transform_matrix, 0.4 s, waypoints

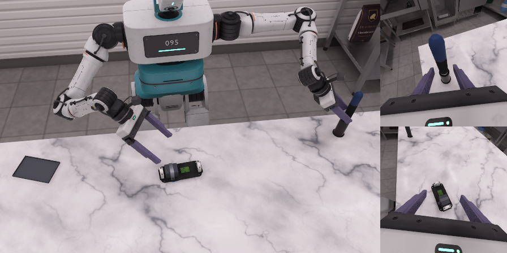R 458 -80 905, 30 64 -71, 90 -43 0, 109. L 388 654 881, 20 71 -67, 96 -27 0, 61. Base. Camera 1164 -101 1821, -65 11 -76, 16 99 0
right matrix: 0.308 0.902 0.302 0.458 0.638 -0.432 0.637 -0.080 0.705 -0.003 -0.709 0.905; gripper: 0.109
left matrix: 0.180 0.963 0.199 0.388 0.650 -0.268 0.711 0.654 0.738 0.001 -0.674 0.881; gripper: 0.061
base: 0.000 0.000 0.000

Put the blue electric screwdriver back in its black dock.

left matrix: 0.180 0.964 0.197 0.373 0.652 -0.267 0.709 0.598 0.736 0.001 -0.677 0.901
